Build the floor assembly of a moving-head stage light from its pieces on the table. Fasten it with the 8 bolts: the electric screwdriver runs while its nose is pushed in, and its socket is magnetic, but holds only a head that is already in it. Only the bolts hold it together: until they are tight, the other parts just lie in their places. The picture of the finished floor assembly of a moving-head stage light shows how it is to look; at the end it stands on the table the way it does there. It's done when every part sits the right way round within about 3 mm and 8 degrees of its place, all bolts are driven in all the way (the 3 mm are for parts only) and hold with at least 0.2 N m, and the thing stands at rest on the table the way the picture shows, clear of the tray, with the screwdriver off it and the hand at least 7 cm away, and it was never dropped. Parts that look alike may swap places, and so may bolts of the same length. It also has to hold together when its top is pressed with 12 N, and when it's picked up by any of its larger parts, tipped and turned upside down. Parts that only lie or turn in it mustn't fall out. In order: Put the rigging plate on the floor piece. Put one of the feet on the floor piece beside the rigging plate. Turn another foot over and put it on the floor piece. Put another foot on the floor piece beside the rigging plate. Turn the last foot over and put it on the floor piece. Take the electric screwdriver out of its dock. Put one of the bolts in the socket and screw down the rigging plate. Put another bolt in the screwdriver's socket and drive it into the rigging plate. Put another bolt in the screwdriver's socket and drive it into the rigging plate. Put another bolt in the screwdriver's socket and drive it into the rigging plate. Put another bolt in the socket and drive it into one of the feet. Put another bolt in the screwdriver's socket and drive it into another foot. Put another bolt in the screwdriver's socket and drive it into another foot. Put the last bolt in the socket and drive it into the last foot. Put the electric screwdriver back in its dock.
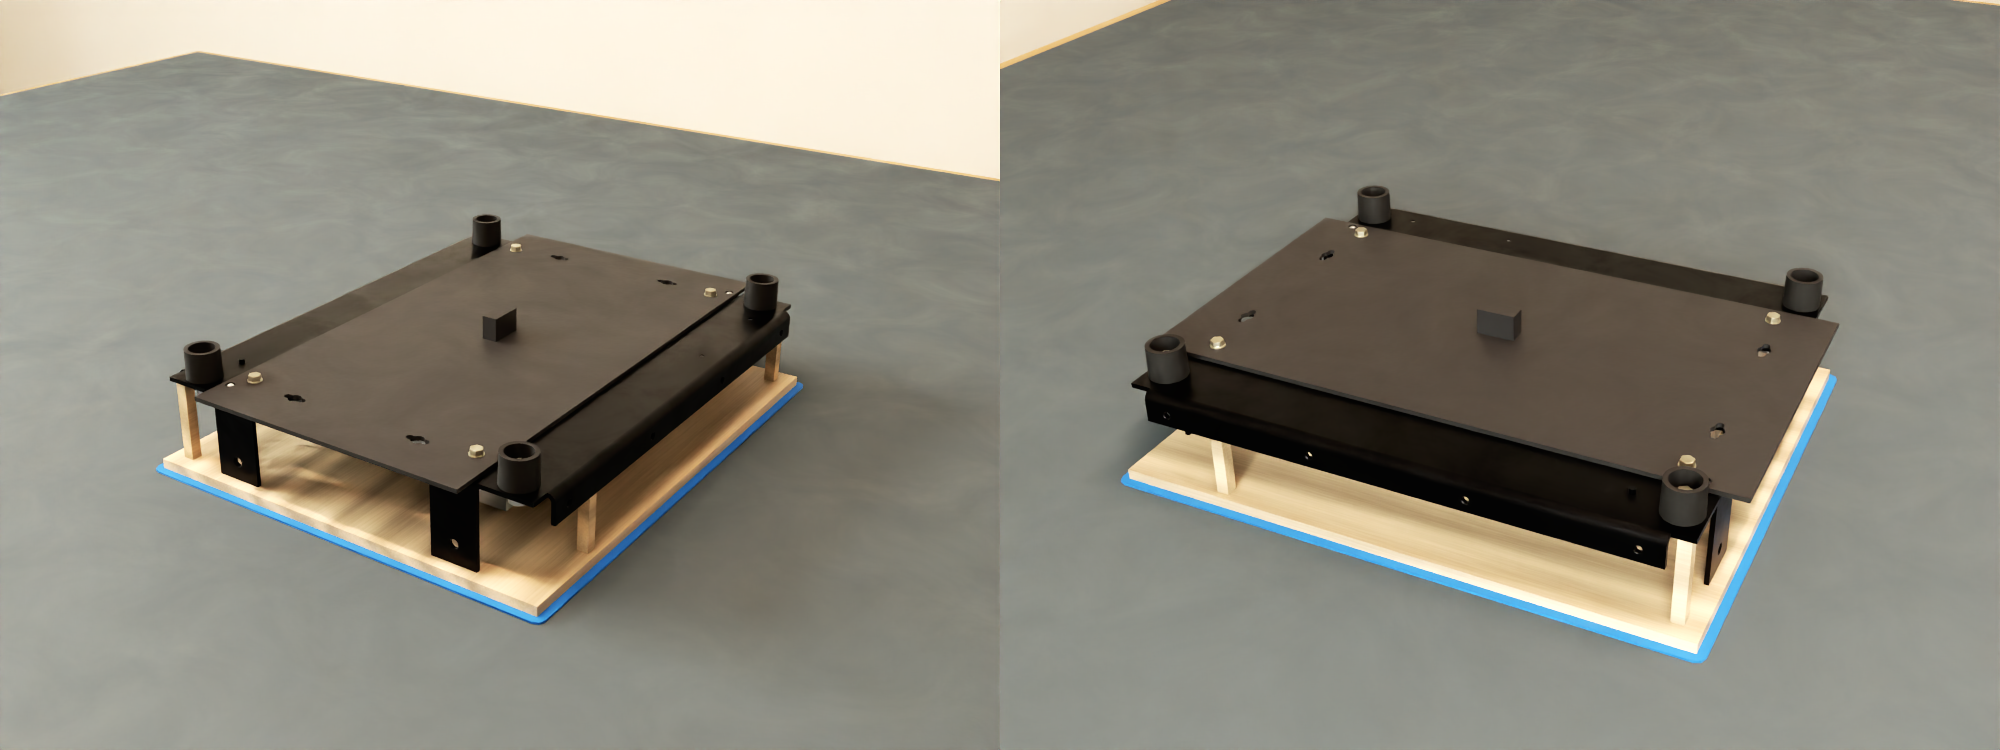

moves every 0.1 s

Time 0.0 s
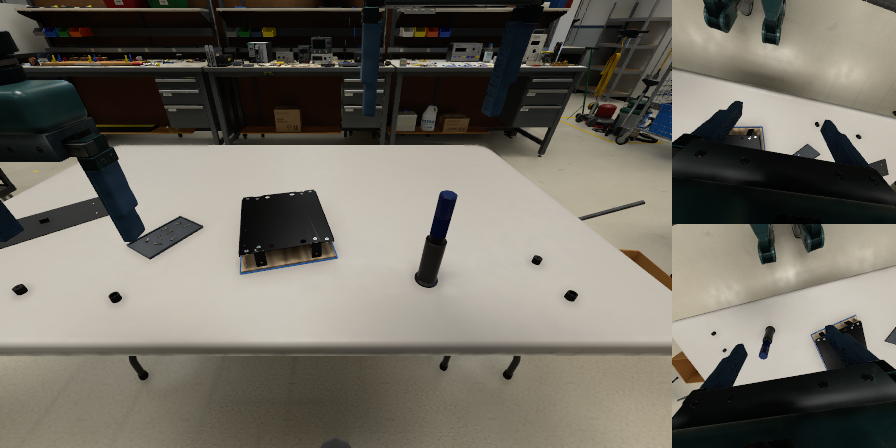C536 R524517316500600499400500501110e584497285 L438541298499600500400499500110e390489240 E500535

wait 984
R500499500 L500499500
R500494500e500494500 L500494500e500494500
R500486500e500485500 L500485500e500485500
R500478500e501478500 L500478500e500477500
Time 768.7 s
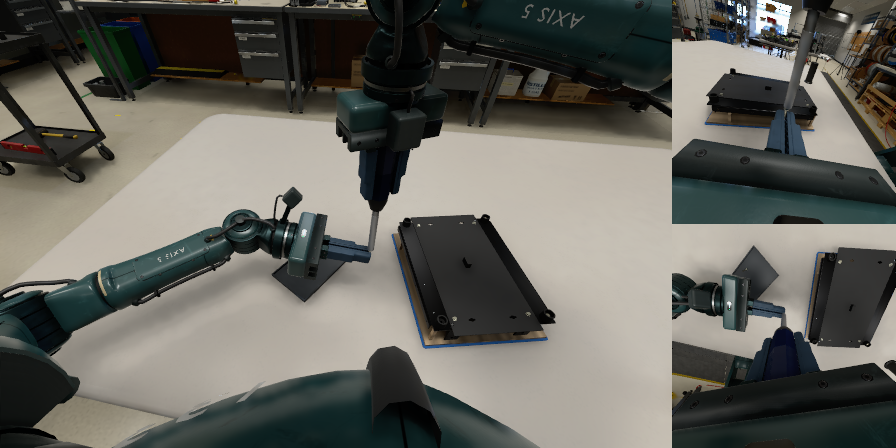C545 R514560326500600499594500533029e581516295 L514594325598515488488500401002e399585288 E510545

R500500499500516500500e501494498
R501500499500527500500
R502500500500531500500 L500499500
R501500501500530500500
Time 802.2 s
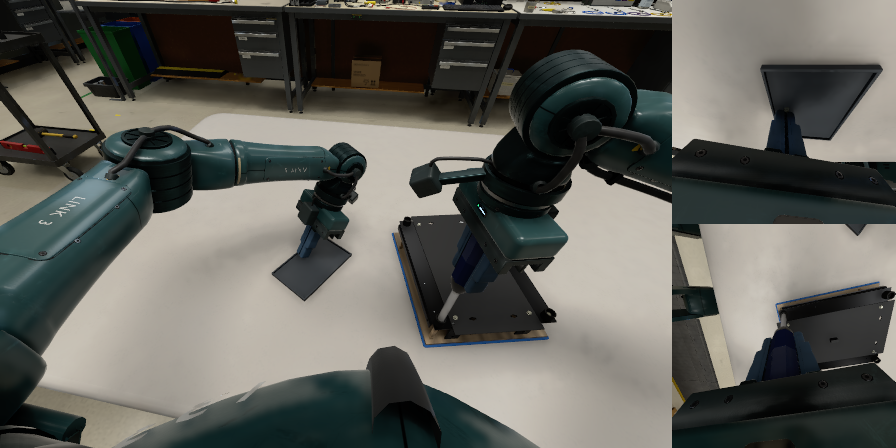C545 R541575302499600500492500600029e611541281 L481618345459587472556500417002e443548322 E510545

L500501500
R501504500
hold
R501505500
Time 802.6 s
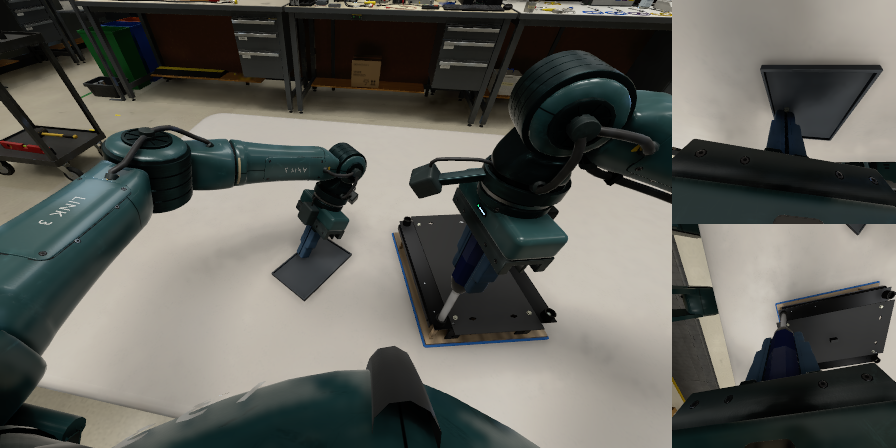C545 R541575302500600500492500600029e611541281 L481618344459587472556500417002e443548322 E510545

hold
hold
R501504499
R501504499
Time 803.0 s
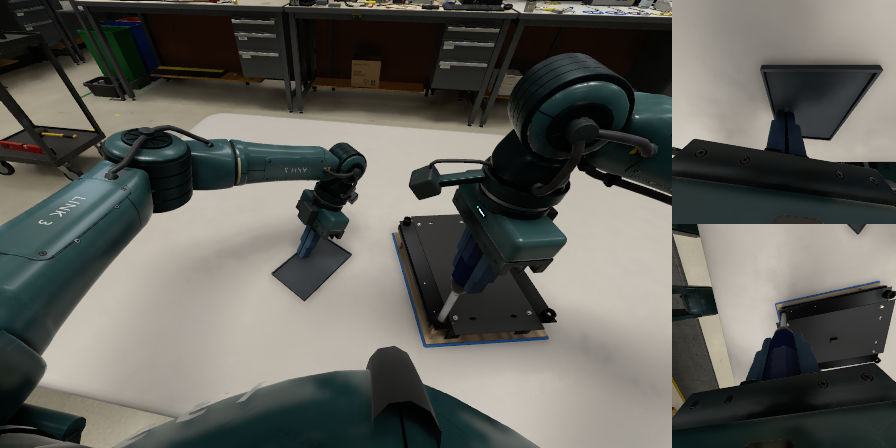C545 R541576302500600500492500600029e611541281 L481618344459587472556500417002e443548322 E510545

hold
hold
R501504500
hold
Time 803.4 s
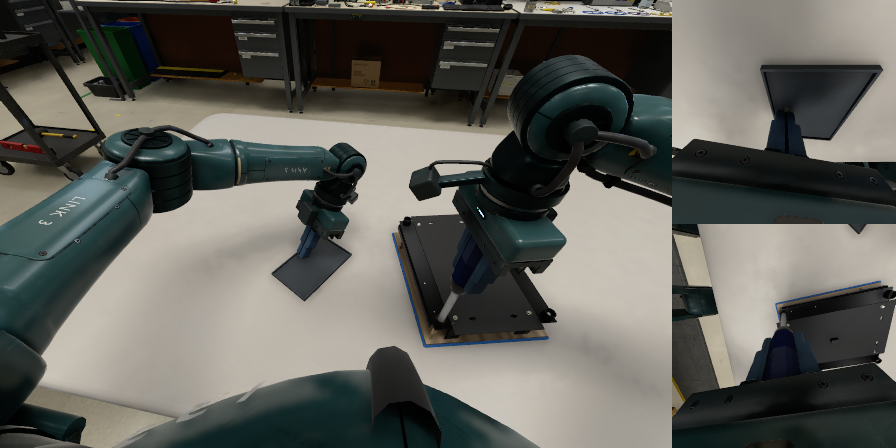C545 R541576302500600499492501600029e611541281 L481618344459587472556500417002e443548322 E510545

R501505500
hold
R501505500
hold
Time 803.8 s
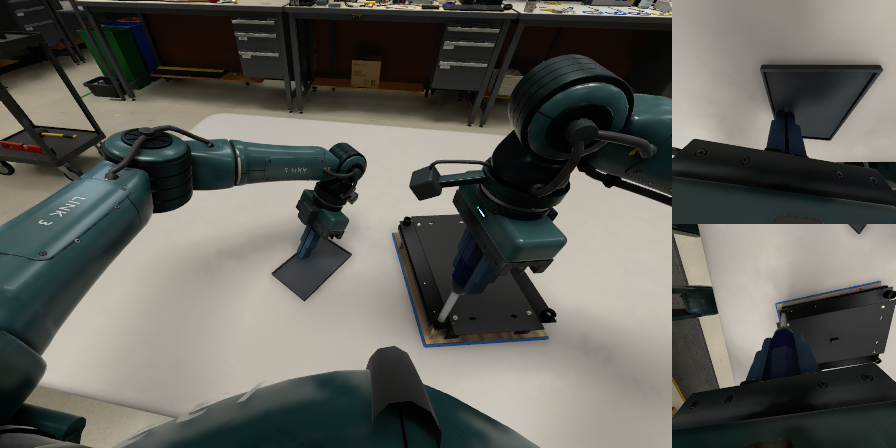C545 R542576302500600499491501600029e611541281 L481618344459587472556500417002e443548322 E510545

hold
hold
hold
hold
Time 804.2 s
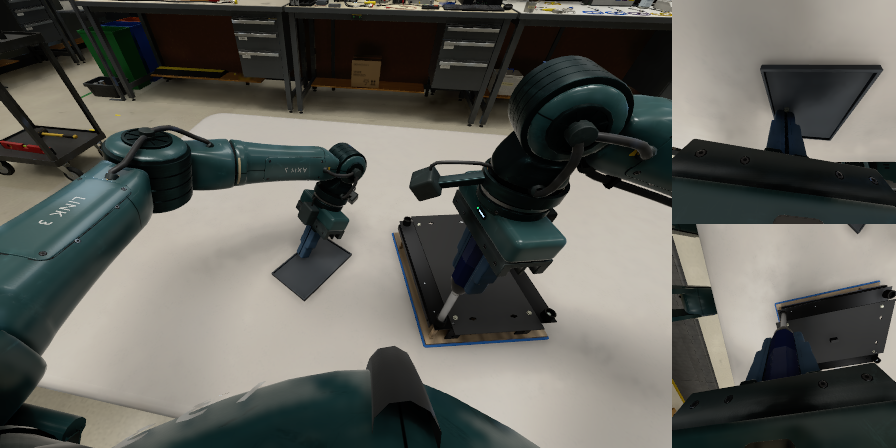C545 R542576303500600500492500600029e611541281 L481618344459587472556500417002e443548322 E510545

R500505499
hold
hold
R501504500
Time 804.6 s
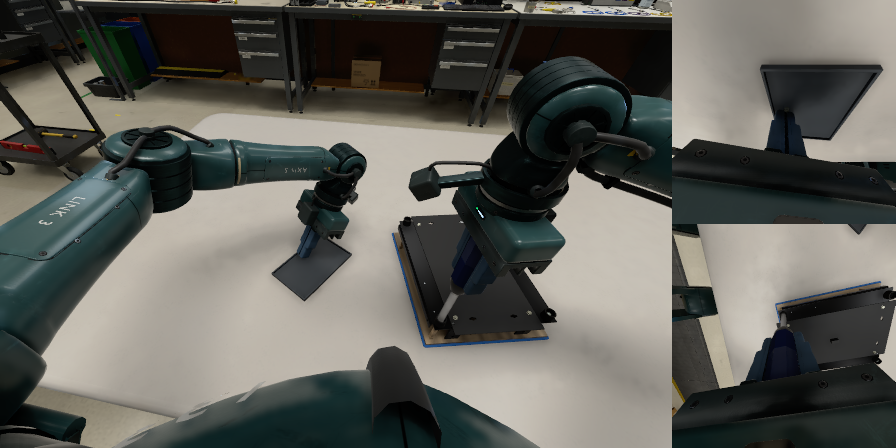C545 R541576302500600499492500600029e611541281 L481618344459587472556500417002e443548322 E510545

hold
hold
R500506499
hold
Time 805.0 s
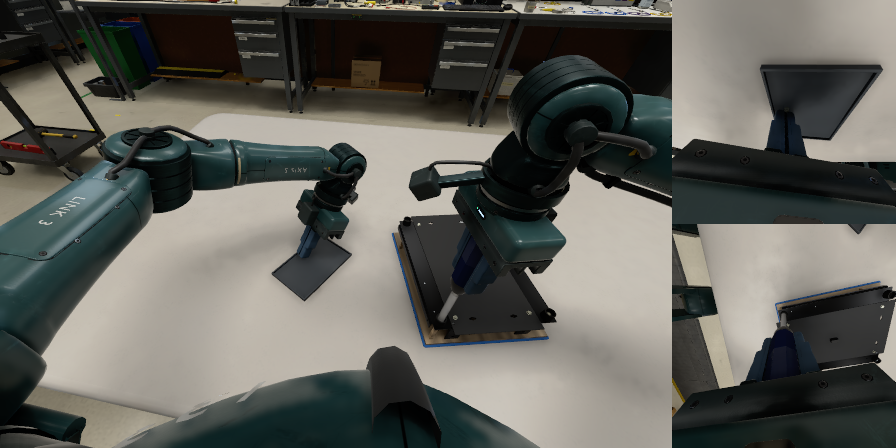C545 R541576302500600500492500600029e611541281 L481618344459587472556500417002e443548322 E510545

hold
hold
hold
hold
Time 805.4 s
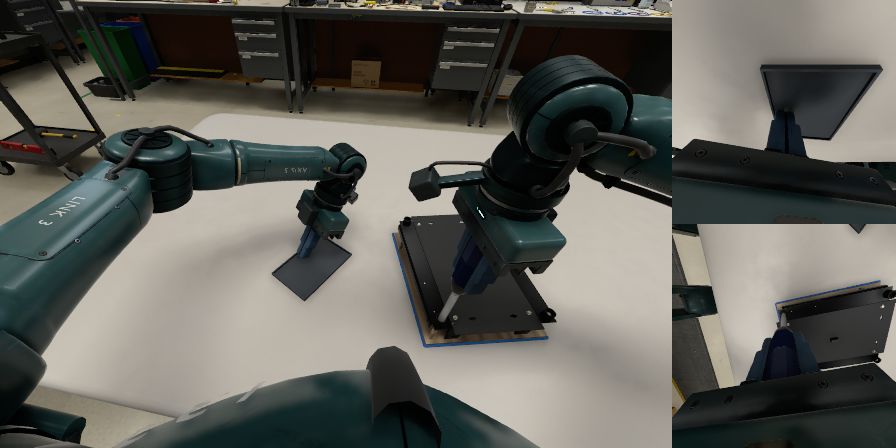C545 R541576302500600500492500600029e611541281 L481618344459587472556500417002e443548322 E510545

hold
hold
hold
hold
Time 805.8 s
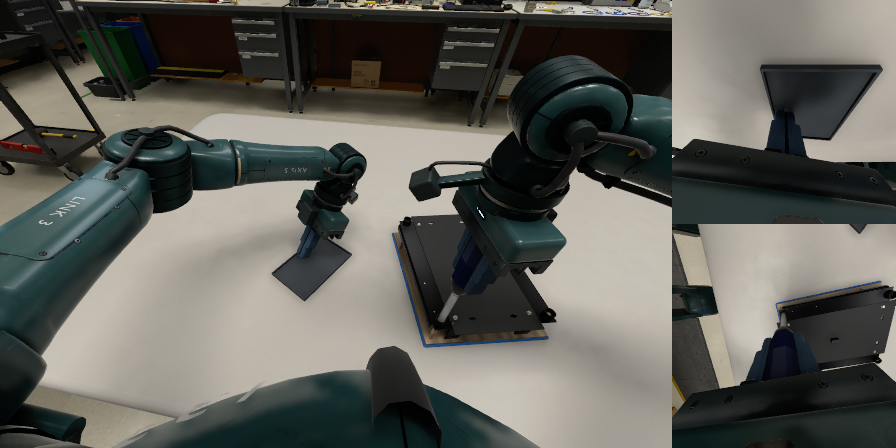C545 R541576302500600499491501600029e611541281 L481618344459587472556500417002e443548322 E510545

hold
hold
hold
hold
